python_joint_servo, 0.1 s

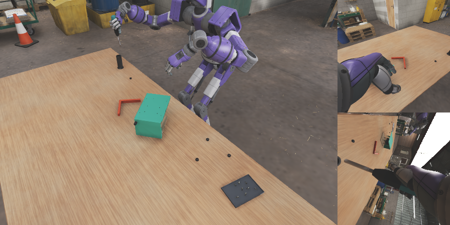R joints 42 61 19 101 103 -58 -106, 564 -400 303, 93 -6 -37, 9 99 7, 0, tips 63 97 79, 21 48 91, 5 39 85, -11 32 73. L joints 85 66 -31 108 91 -80 31, 502 244 257, -18 -40 -90, -97 22 9, 38, tips 15 -20 125, 21 -73 126, 4 -73 126, -13 -74 122. Torso joints 364. Base. Camera 1150 1073 845, -45 -61 -65, -80 60 0
right.servo_j([0.738, 1.072, 0.340, 1.770, 1.790, -1.017, -1.852])
right.gripper.move(0.000)
right.move_thumb(0.063, 0.097, 0.079)
right.move_index(0.021, 0.048, 0.091)
right.move_middle(0.005, 0.039, 0.085)
right.move_ring(-0.011, 0.032, 0.073)
left.servo_j([1.483, 1.152, -0.539, 1.881, 1.594, -1.390, 0.544])
left.gripper.move(0.038)
left.move_thumb(0.015, -0.020, 0.125)
left.move_index(0.021, -0.073, 0.126)
left.move_middle(0.004, -0.073, 0.126)
left.move_ring(-0.013, -0.074, 0.122)
torso.move(0.364)
base.move(0.000, 0.000, 0.000)

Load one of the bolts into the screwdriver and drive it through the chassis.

right.servo_j([0.740, 1.077, 0.338, 1.770, 1.791, -1.019, -1.845])
right.move_thumb(0.064, 0.095, 0.080)
right.move_index(0.022, 0.046, 0.086)
right.move_middle(0.005, 0.039, 0.078)
right.move_ring(-0.011, 0.034, 0.067)
left.servo_j([1.482, 1.153, -0.539, 1.882, 1.595, -1.389, 0.544])
